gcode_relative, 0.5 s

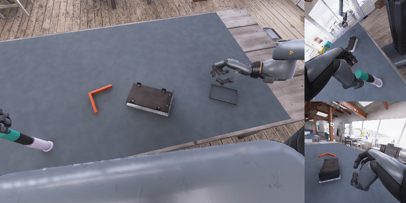R 449 -324 186, -6 62 -78, 83 47 31, 3, tips 17 32 107, 25 60 109, 6 44 75, -13 40 66. L 286 465 264, 3 -1 -100, -26 96 -1, 58, tips 17 -10 123, 27 -84 125, 6 -84 125, -16 -84 121. Base. Camera 113 -8 691, 45 -6 -89, -12 -99 0

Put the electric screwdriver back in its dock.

M2
